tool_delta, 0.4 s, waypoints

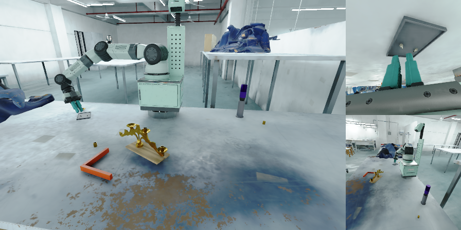R -598 356 1001, 51 77 -38, 60 0 80, 14. Camera 401, 0 36 93, 100 0 0

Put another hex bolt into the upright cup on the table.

R503501522
